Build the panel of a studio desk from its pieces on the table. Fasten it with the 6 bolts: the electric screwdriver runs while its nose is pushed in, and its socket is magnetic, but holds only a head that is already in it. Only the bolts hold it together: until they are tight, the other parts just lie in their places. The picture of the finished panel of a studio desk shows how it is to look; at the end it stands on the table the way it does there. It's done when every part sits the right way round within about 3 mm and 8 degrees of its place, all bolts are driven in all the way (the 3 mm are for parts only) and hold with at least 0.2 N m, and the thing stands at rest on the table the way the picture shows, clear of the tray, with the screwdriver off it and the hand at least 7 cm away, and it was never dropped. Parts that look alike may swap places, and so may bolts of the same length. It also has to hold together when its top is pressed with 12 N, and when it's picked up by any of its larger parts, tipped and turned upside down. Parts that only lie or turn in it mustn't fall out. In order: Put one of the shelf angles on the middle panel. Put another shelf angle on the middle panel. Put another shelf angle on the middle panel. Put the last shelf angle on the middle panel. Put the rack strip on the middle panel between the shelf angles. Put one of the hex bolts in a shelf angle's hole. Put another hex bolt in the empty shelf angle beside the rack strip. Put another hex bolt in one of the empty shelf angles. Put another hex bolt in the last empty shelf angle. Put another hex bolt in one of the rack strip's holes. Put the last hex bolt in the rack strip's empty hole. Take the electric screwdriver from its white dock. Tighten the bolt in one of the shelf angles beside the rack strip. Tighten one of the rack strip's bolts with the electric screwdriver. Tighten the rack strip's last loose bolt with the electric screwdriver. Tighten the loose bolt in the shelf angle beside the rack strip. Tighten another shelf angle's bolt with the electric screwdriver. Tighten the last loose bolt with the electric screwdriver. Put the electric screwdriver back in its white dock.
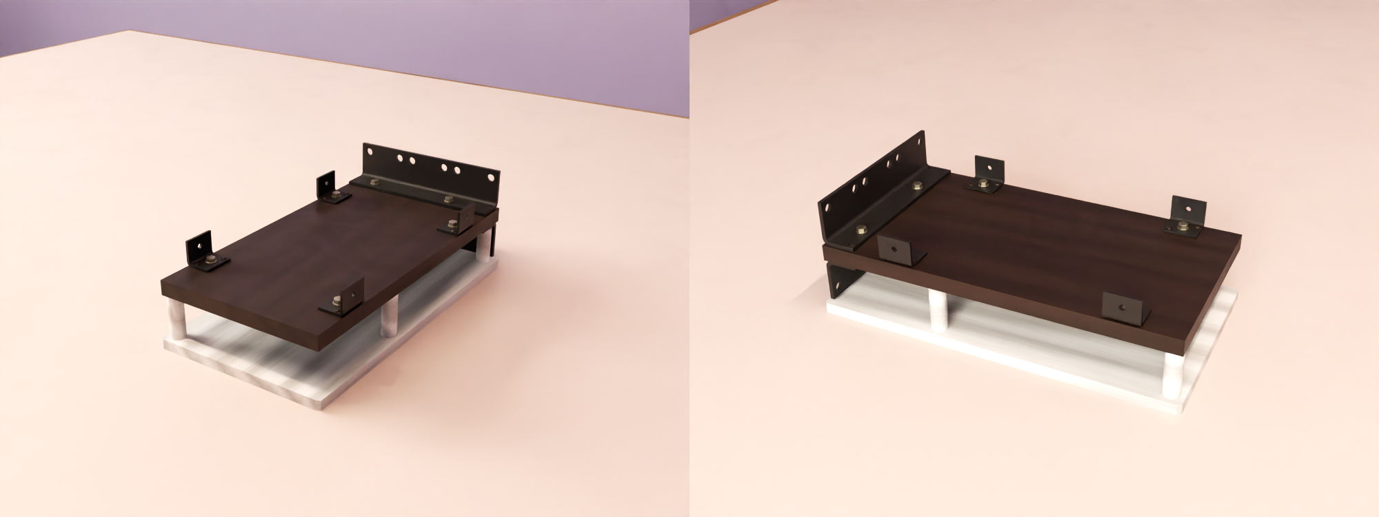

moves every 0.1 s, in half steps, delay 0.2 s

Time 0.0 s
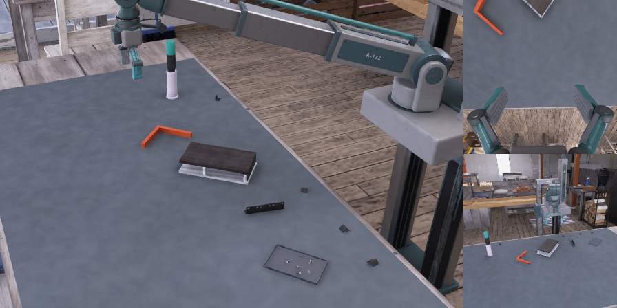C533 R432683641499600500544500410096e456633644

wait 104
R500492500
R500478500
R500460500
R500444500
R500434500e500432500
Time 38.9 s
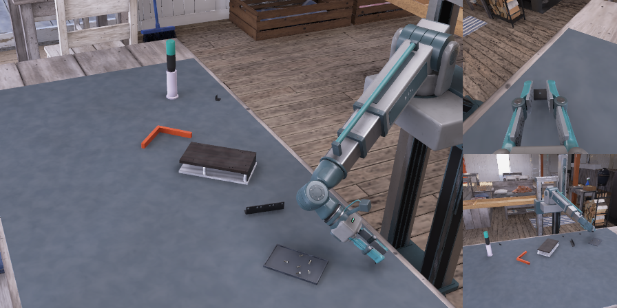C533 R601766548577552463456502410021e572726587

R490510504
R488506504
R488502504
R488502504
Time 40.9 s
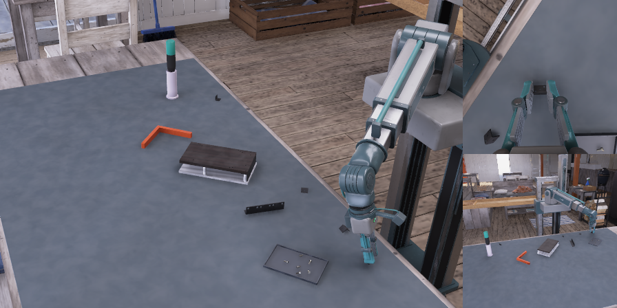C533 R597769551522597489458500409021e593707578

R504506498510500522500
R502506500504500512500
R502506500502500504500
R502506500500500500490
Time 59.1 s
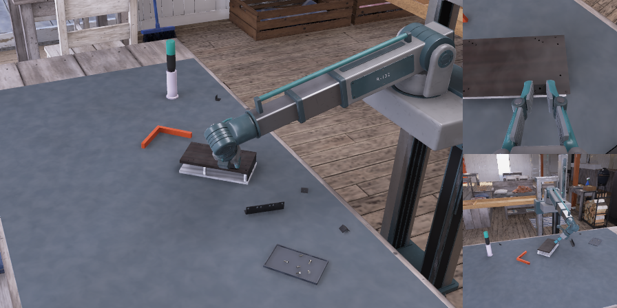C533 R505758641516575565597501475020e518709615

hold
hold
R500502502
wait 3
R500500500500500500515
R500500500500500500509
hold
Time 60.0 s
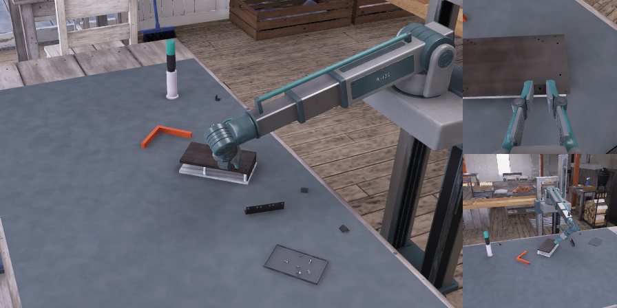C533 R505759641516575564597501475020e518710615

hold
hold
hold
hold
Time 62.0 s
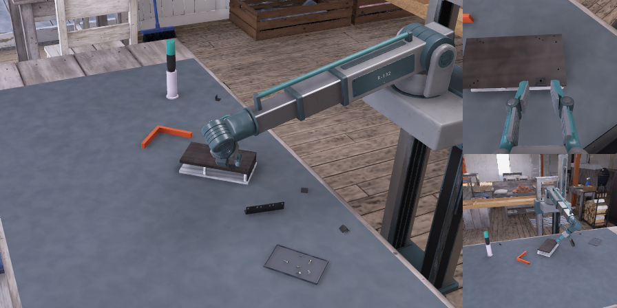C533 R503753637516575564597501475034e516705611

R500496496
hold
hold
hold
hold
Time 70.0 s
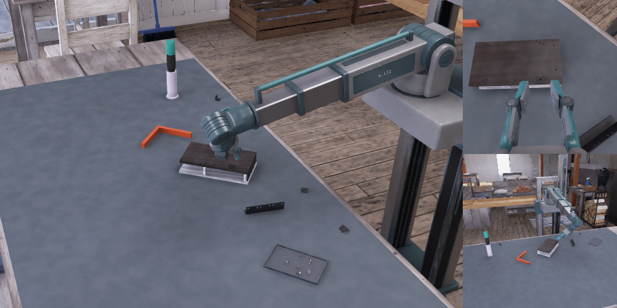C533 R503746635516575564597501475034e516699609

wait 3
B500496500
B500485500
B500471500
B499459500
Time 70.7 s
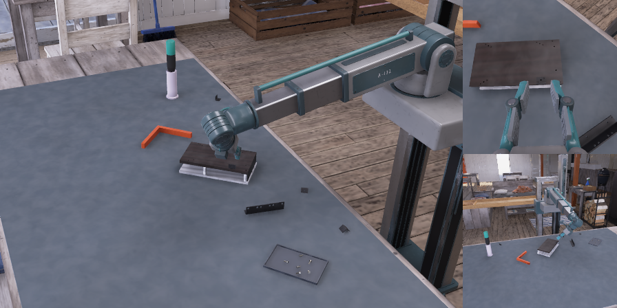C533 R503746636516575564597501475034e516699610

B499449500
B500442500
B500438500
B499438500
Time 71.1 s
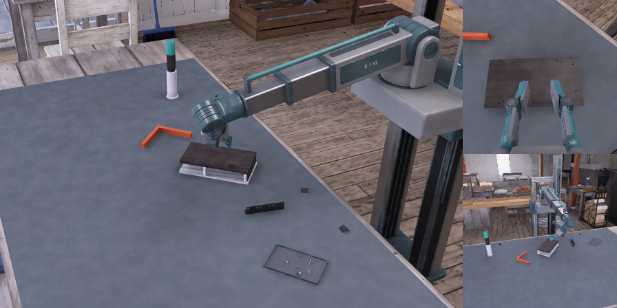C533 R495746653516575564597501475034e509699624

B499441500
B500446500
B500454501
B499464501
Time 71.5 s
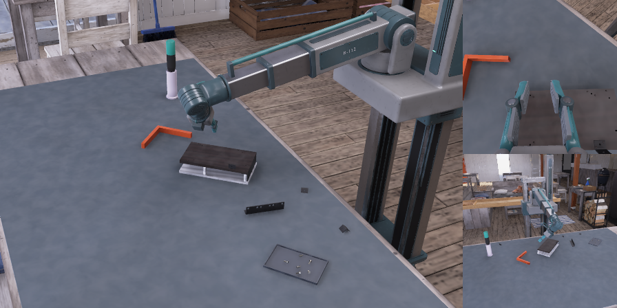C533 R483746677516575564597501475034e497699648

B499477500
B500490500
hold
hold
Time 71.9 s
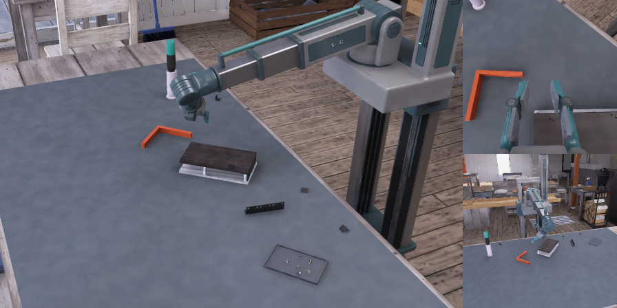C533 R477746690516575564597501475034e490699663

hold
hold
hold
hold
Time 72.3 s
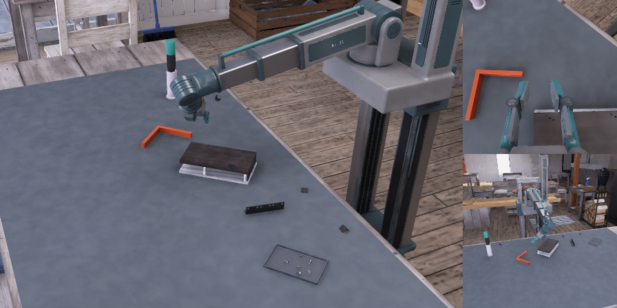C533 R477746689516575564597501475034e490699663

hold
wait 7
R502500498
R508500492498500500500
R520502484496500500505
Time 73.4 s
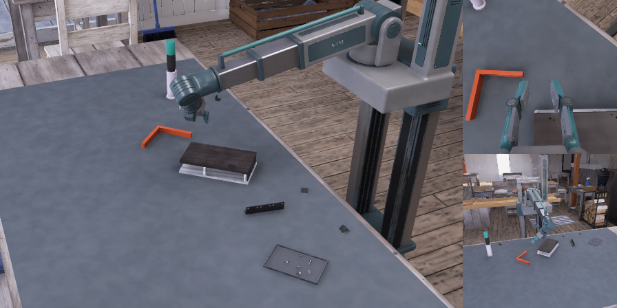C533 R477746689516575564597501475034e490699663

R535502467492498500500
R553504451490498500503
R569508433486496502500
R581510421484496502500
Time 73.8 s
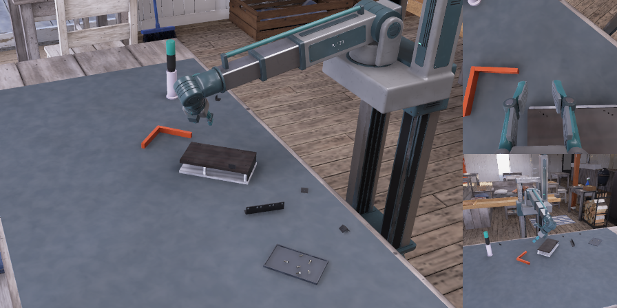C533 R481746685515577562597500475039e493698662

R589510414482496502500
R593510414482498500504
R592510412482498500500
R592510412482498500506
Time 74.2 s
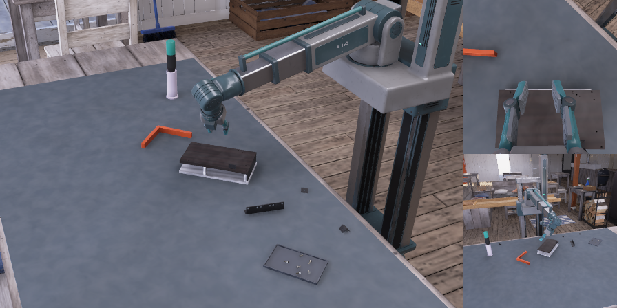C533 R495748672513582555598500478038e506697655

R592510412482496500500
R593510414482496502500
R591510416482496502500
R591510418482496502504
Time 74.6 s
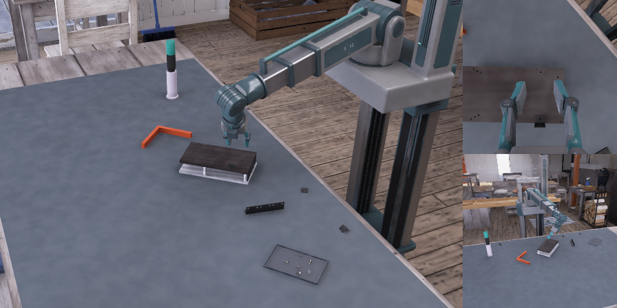C533 R511749657511588547598498480044e521695647

R589512416480496500500
R589512416480496500500
R589512414480498500500
R591510414482498502504
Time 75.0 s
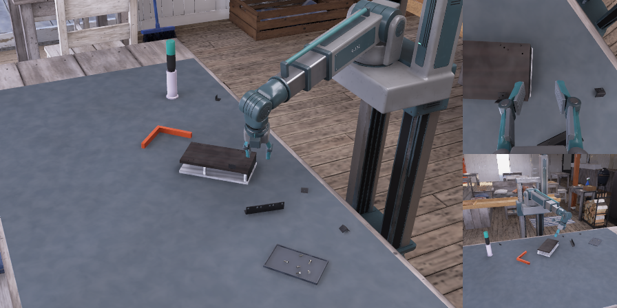C533 R527751642509592538598498483048e536694640

R591510414482496502500
R591512414482496502500
R591512416482496502500
R591512416482496502504
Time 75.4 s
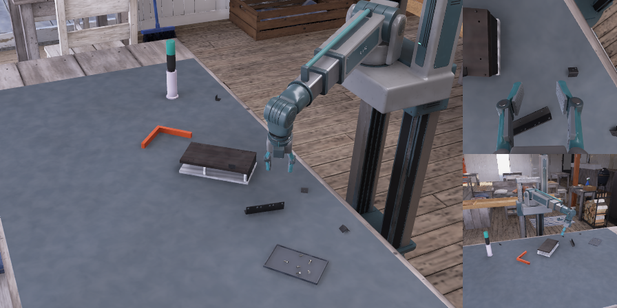C533 R540753629507595529599498485052e551694632

R593510416482496502500
R593510416482496502500
R591512416482496502500
R591512416482496502504
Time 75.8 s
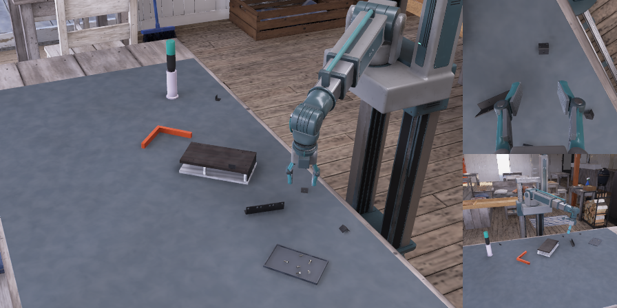C533 R558755613504598518599498488056e565694625

R591512414482496502500
R591510416482496502500
R583508423482496502500
R573506433484496502500
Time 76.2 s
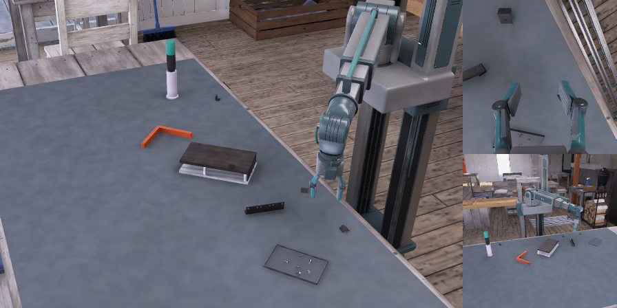C533 R574757598502600509600499490060e579695618

R553504449
R535504467492498500505
R518502484
hold
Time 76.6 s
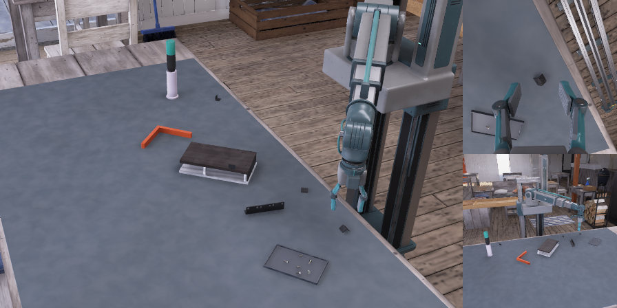C533 R586758587500600501600500493060e591696611

R502500498500500500497
hold
hold
R500500500
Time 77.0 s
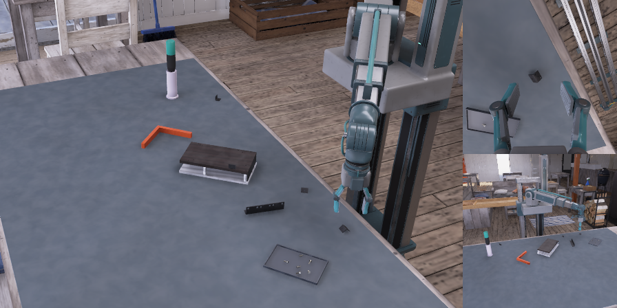C533 R588758586500600499600500493062e592696610

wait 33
R500500500500496500503
R498500498500488500500
R496502498500474500495
R494502496500452500500
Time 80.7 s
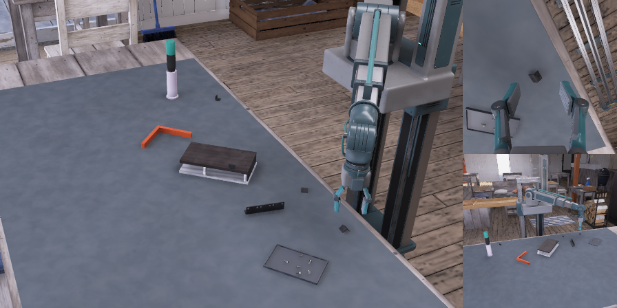C533 R588758586500600499600500494063e593696610

R490504496500430500488
R488504494500410500500
R488506494500398500483
R488508494500392500500
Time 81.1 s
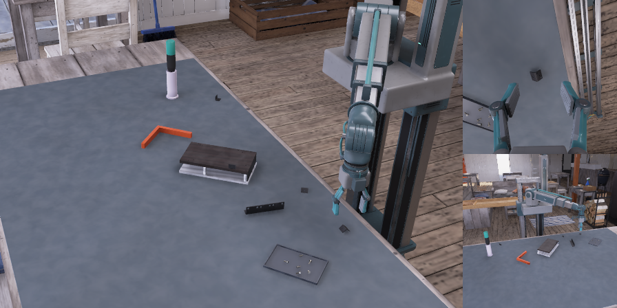C533 R586758585500600499597500524065e592697610

R488508494500390500494
R488508494500388500500
R488508494500388500496
R488508492500388500500
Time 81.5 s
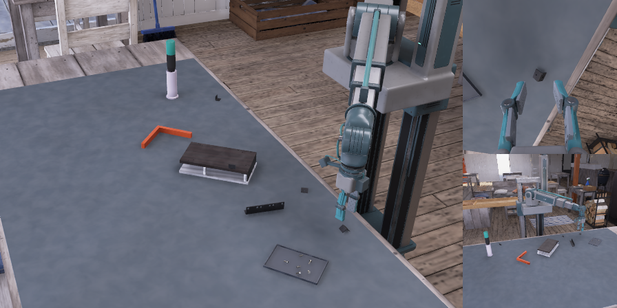C533 R584760584500600499563500577044e590698608

R488508492500392500500
R490506494500400500497
R492506496500414500496
R494504496500434500500
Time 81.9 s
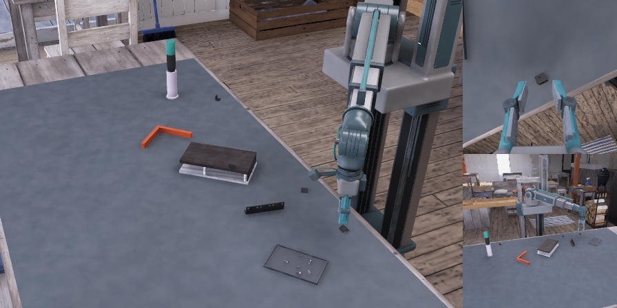C533 R582761583500600499503501600037e588699607

R494502498500456500500
hold
R498500500
hold
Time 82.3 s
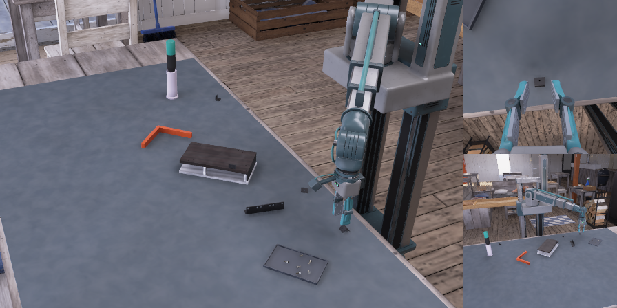C533 R581762582500600499466501594035e587700606

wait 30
R500502500500500500503
R500506500
R500516500500500500497
R500528498
R500538498500500500495
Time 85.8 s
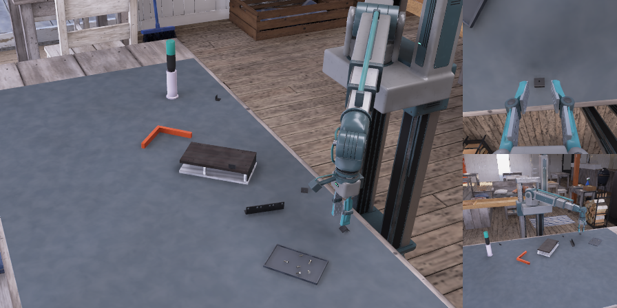C533 R581762582500600499465501594035e587700606

R500542498500500500505
R500540498
R500530500
R500522500
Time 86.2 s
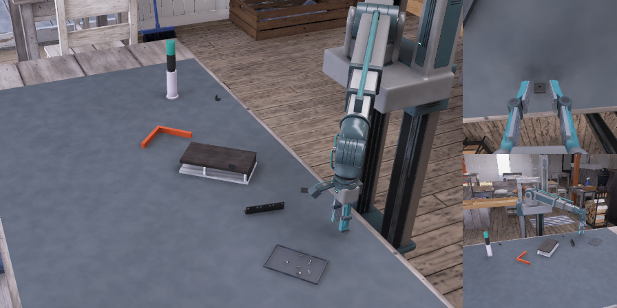C533 R581768582500600499465501594030e587705606

R500514500
hold
hold
R500504500500502500489
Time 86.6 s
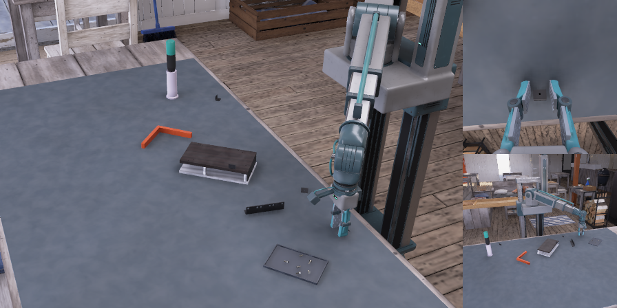C533 R581772582500600499465501594030e587709605

hold
hold
hold
R502504498498500500497
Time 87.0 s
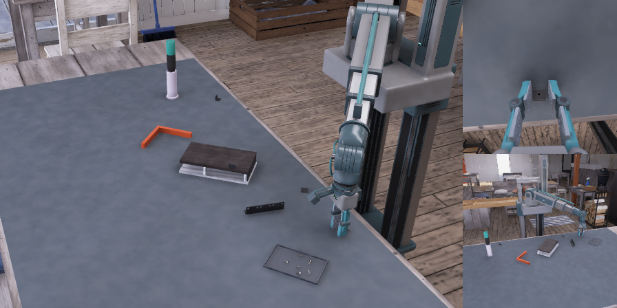C533 R581772582500600500465500594021e587709605

hold
hold
hold
hold
hold
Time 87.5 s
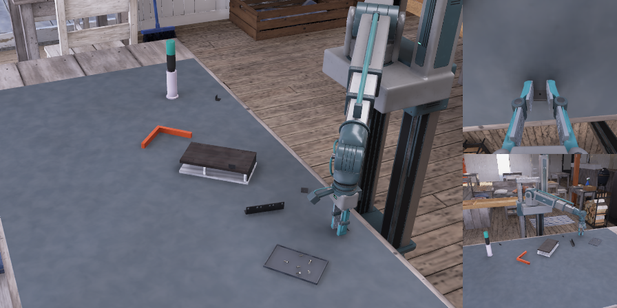C533 R581772582500600499465501594021e587709606

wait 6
R502500498
R502496498500500500500
R500488500500504506500
R500480502502508516500
R500478504503514530500
R502478504505520544500
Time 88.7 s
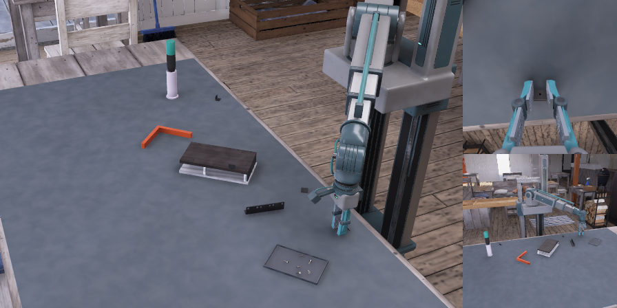C533 R581771582498600499466500594021e587708606

R502482504503526558500
R502484504501530568500
R502488504497532574500
R502488502493530576500
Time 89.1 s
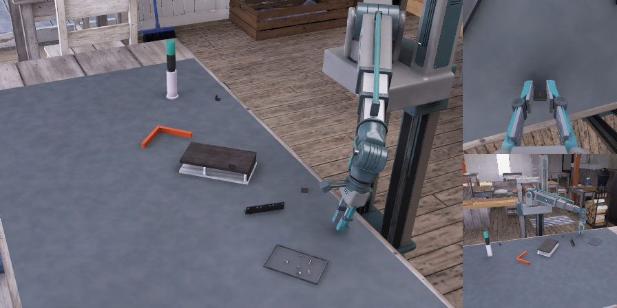C533 R581768583472596504480490597021e598706605

R502488504489528576500
R502490504487526574500
R502494504487522568500
R502500502489518558500
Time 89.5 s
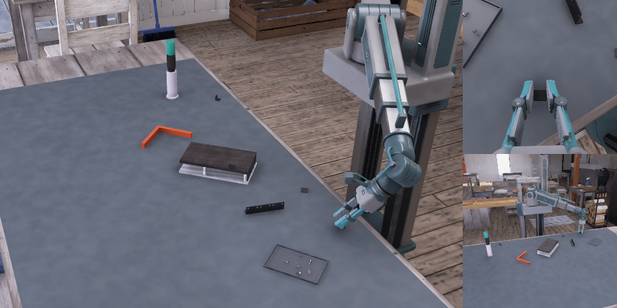C533 R582766584434575509502490599021e616714603

R504508502491512542500
R504512500494506528500
R506514500
R508512498
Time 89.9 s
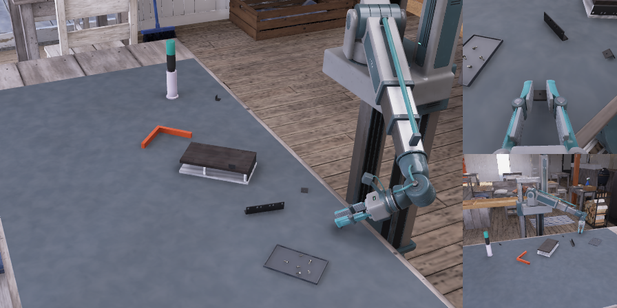C533 R582766584415551513514499599021e628726600

R512510500
R514506498
R514506500
R514506500
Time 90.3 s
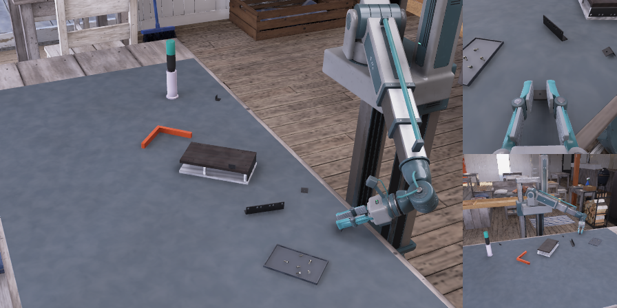C533 R583768584413547513515501599021e630731600

R514506500
R516506498
R514506498
R514506498500502492500
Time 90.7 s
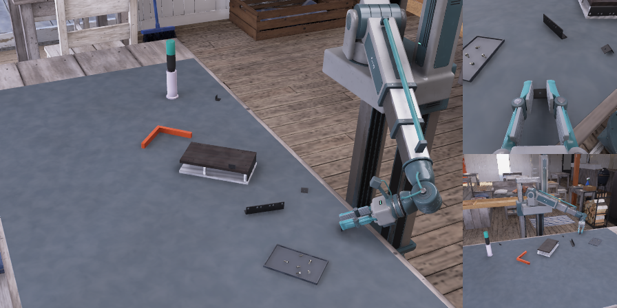C533 R586768584412547512515501599021e632731599

R512506500498500482500
R510504500495500470500
R504502502493500454500
R500500500491500440500
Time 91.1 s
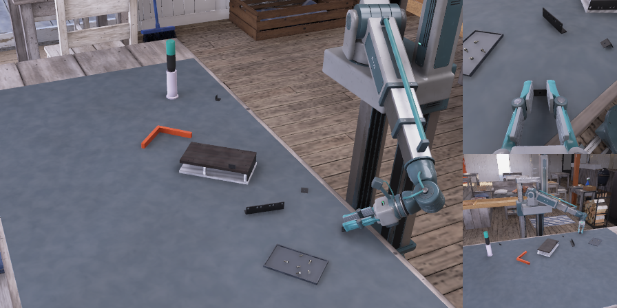C533 R588769583415552513515500599021e633730599

R496500500489500432500
R496500500487500428500
R494500500487500426500
R492502500489500428500
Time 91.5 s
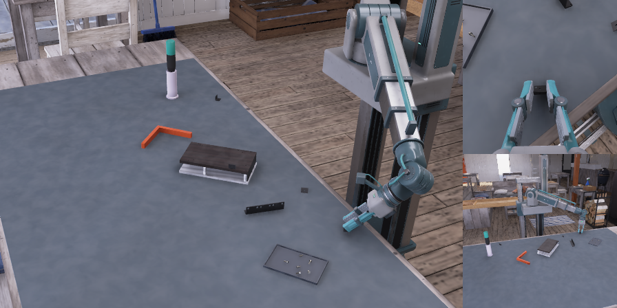C533 R588769584438578509515500599021e624718601

R492504500489500430500
R492504500489500436500
R494506500491500448500
R496506500493500460500
